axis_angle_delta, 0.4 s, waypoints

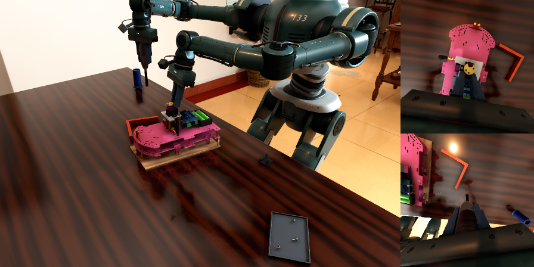R 448 -400 250, 0 0 -100, 34 -94 0, 31. L 492 -123 177, 25 -4 -97, -13 -99 0, 14. Base. Camera 1024 696 634, -53 -68 -51, -79 62 0

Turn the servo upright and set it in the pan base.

right position: 0.0 0.0 0.1; gripper: 0.0
left position: 0.0 0.0 -0.4; gripper: 0.0
